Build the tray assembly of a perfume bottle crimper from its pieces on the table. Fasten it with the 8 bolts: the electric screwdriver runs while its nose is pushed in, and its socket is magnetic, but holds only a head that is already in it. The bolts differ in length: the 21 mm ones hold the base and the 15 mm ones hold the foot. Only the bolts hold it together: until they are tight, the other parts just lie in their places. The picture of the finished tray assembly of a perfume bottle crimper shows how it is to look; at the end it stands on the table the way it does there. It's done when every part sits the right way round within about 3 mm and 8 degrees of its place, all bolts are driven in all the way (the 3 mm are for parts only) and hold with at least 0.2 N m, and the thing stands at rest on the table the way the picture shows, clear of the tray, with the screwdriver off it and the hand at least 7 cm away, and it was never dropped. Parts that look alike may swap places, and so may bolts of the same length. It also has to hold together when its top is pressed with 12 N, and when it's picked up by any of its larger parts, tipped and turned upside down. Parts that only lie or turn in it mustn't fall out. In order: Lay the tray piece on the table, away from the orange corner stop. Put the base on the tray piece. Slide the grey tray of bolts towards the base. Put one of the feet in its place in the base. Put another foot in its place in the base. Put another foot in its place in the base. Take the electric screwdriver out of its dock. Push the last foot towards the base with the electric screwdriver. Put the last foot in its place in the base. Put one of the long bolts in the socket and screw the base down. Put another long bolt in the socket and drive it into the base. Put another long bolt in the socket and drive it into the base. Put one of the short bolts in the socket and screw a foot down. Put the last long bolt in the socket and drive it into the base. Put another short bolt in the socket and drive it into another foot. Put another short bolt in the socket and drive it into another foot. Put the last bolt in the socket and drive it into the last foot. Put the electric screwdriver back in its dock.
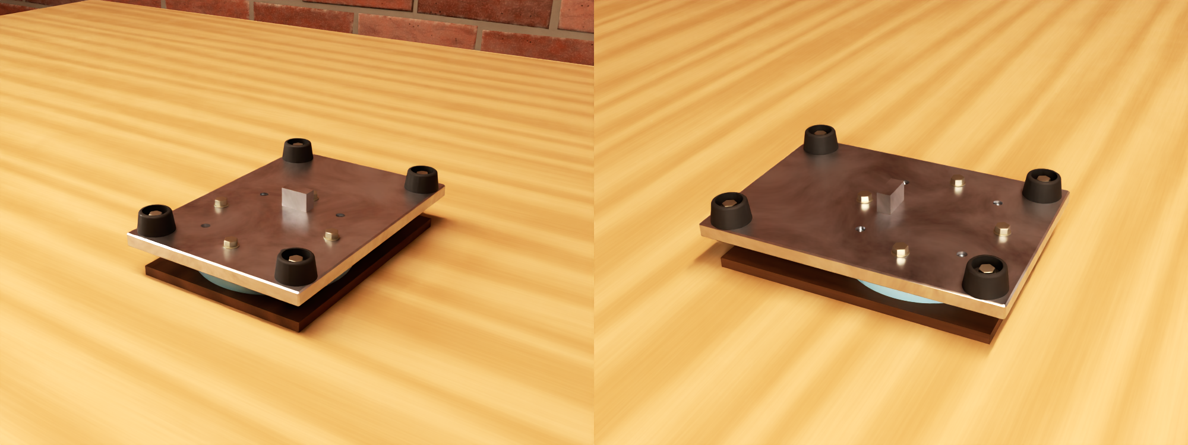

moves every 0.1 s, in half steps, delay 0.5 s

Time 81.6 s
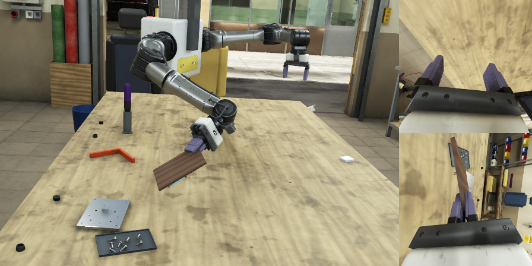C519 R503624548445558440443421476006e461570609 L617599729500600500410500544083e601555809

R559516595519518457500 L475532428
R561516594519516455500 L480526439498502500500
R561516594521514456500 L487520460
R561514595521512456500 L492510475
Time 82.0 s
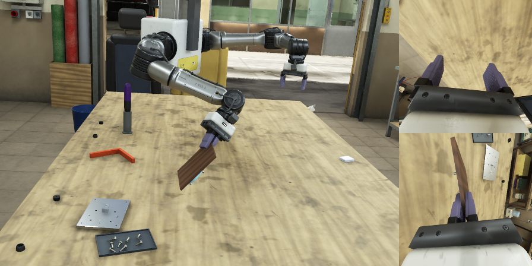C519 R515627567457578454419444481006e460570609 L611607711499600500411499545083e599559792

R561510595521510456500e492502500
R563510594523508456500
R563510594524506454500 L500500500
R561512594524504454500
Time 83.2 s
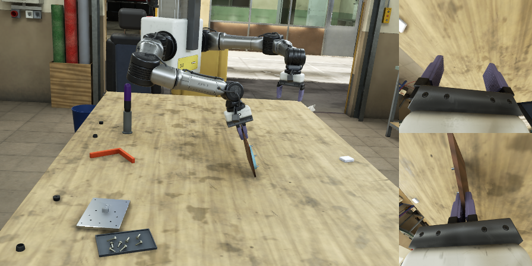C519 R553635625542591499409541494005e457576609 L606614697499600500411499546083e596563778

R555502592516486452500
R554502592514484452500
R554502592512482453500
R553502594512480453500
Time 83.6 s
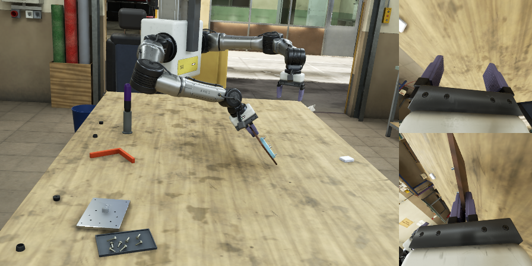C519 R566637644568571515428569496006e461583610 L606613696499600500411500546083e596562778

R554502592510480453500
R551502587507480454500
R546502579504482458500
R539502567503486462500 L500502498
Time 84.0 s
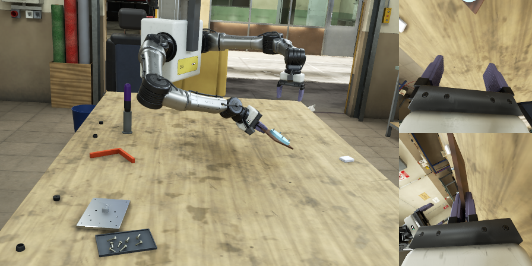C519 R578638663585543530455589498006e467600615 L606613696499600500411500546083e596562778

R527502550502490474500 L500510498
R513502530502494484500 L500524500
R505500512502496492500 L500540498
L500550498
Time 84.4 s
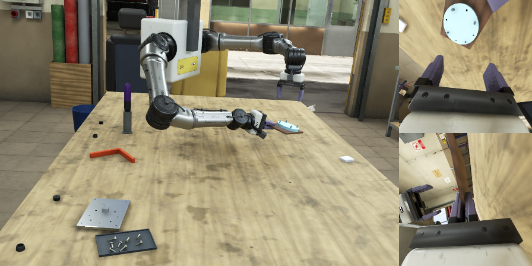C519 R588639681589513544486599498006e475621627 L606613697499600500411500546083e596562778

L500542498
L500528500
R502498500500500498500 L500512500
hold
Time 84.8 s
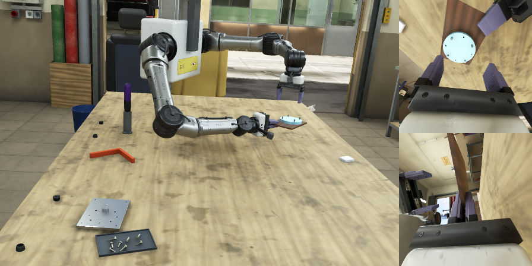C519 R592639689587501549500600499006e478628634 L606618696499600500411499546083e596565777

hold
hold
hold
hold
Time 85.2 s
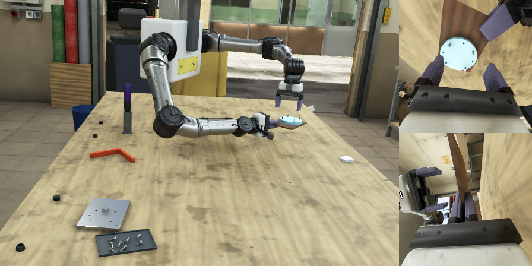C519 R592639689587501549500600499006e479628634 L606625696499600500411499546083e596568777

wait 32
L502502500500500500503
L503508497500504500500
L505516495500510500492
L509530490500518500500
L511538488500522500489
L507536489500518500500
L503530495500510500500
L500522498
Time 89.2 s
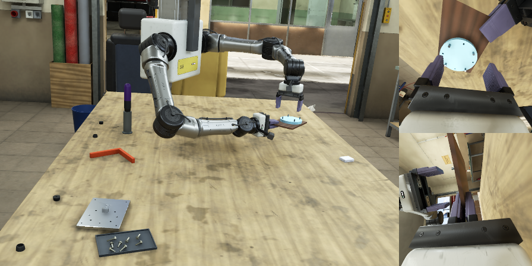C519 R593639689587500549500600499006e479628634 L607626696499600500412500548083e596569776

L500514500
L500506500
hold
L502500500500500500460
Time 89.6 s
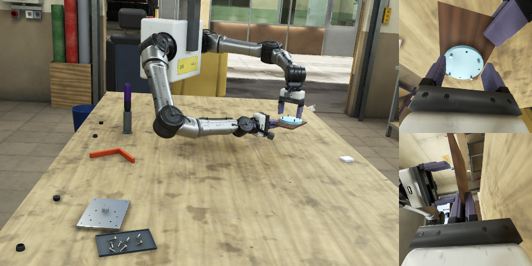C519 R593639689587500549500600499006e479628634 L608633694499600500419499559074e594574774

L502500500500500500460
L500500500500500500460
hold
L500500500500500500460
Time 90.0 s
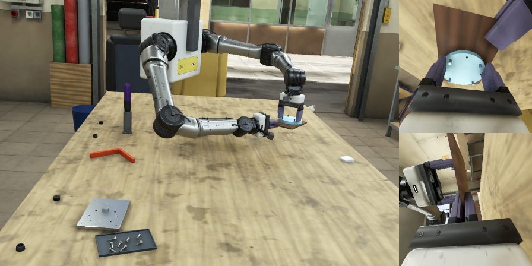C519 R593639689587500549500600499006e479628634 L608636694499600500420499559074e594575773

L500500500500500500460
L500500500500500500490
L500500500500500500490
L500500500500500500490
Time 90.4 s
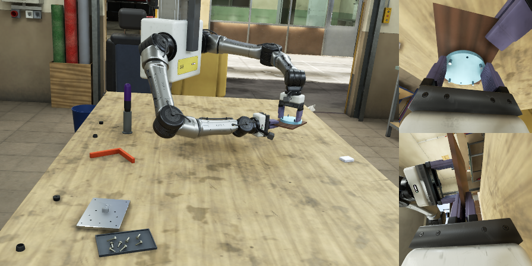C519 R593639689587500549500600499006e479628634 L608636694499600500420499560063e594575773

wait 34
R500500500500500500520
hold
hold
hold
hold
hold
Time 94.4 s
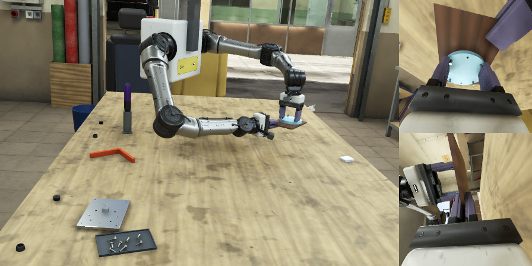C519 R592639689587501550500600499006e479628634 L608636694499600500419500559061e594575773

hold
hold
hold
R493500496
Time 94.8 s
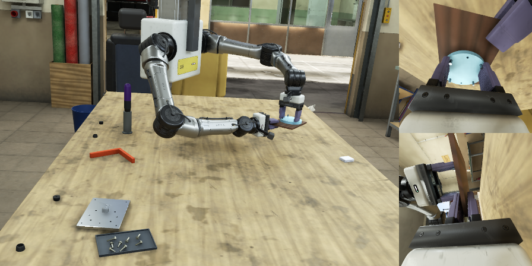C519 R592639689587500550500600499022e479628634 L608636694499600500420499559061e594575773

R484498490
R464498479
R446500468
R435502463
R435500463
R449500471 L500490500
